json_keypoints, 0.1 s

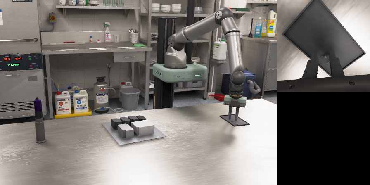R 548 112 25, 0 0 -100, 67 74 0, 21. Base. Camera 1750 -854 595, -90 31 -29, 32 95 2
{"arm": {"points": [548.4, 112.6, 144.8, 534.6, 97.1, 24.8, 562.4, 127.6, 24.7]}, "base": [0.0, 0.0, 0.000]}

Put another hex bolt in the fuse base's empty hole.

{"arm": {"points": [547.5, 112.1, 137.8, 534.7, 97.7, 17.8, 560.5, 125.9, 17.7]}}
